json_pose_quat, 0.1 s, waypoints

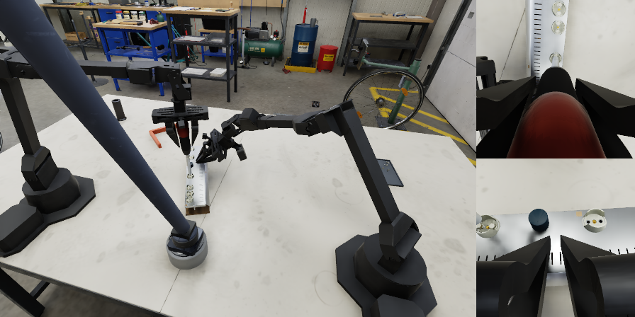R 306 88 52, -27 65 -71, 92 38 0, 8. L 229 91 175, -2 -1 -100, -40 92 -1, 35. Camera -310 -211 571, 77 20 -60, 26 -97 1
{"right": {"position": [0.306, 0.088, 0.052], "rotation": [0.316, -0.512, -0.770, -0.213], "gripper": 0.008}, "left": {"position": [0.229, 0.091, 0.175], "rotation": [0.010, 0.204, -0.979, 0.005], "gripper": 0.035}}

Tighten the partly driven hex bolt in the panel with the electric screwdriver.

{"right": {"position": [0.305, 0.088, 0.052], "rotation": [0.317, -0.514, -0.769, -0.208]}, "left": {"position": [0.224, 0.090, 0.179], "rotation": [0.009, 0.200, -0.980, 0.008], "gripper": 0.024}}
